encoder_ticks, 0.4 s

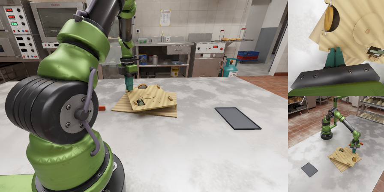R joints 26 42 27 87 -40 65 -138, 479 -64 57, 0 0 -100, -79 -62 0, 6. Camera -174 -122 314, 90 -2 -43, -3 -100 -1
2344,2528,2357,3043,1593,2789,478,6

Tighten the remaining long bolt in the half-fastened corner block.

2312,2515,2306,3047,1641,2778,711,7
